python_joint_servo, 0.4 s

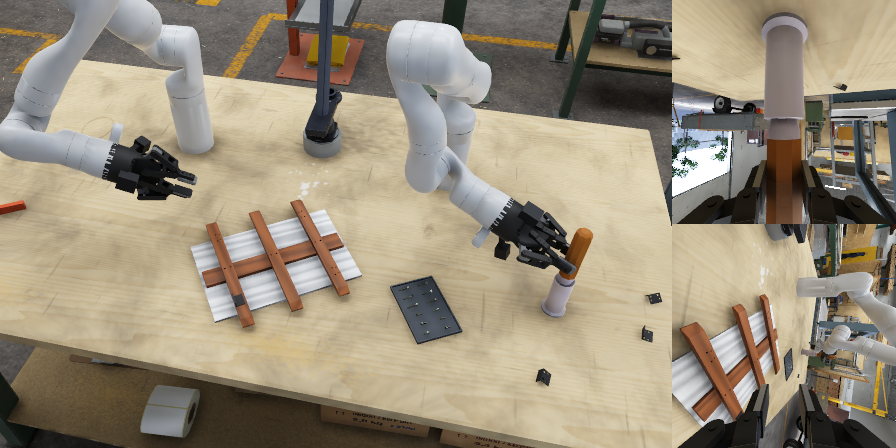R joints 4 47 35 110 -62 101 -98, 411 -193 187, -20 89 -41, -14 39 91, 30. L joints 12 55 5 143 107 75 -20, 409 569 147, 35 90 -27, -93 36 -1, 30. Camera 1254 307 1014, -69 -15 -71, -21 98 0
right.servo_j([0.077, 0.826, 0.603, 1.925, -1.080, 1.757, -1.718])
right.gripper.move(0.030)
left.servo_j([0.216, 0.954, 0.087, 2.503, 1.872, 1.308, -0.341])
left.gripper.move(0.030)

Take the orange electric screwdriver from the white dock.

right.servo_j([0.099, 0.757, 0.593, 1.894, -1.074, 1.753, -1.593])
left.servo_j([0.219, 0.857, 0.092, 2.516, 1.854, 1.285, -0.253])
left.gripper.move(0.000)
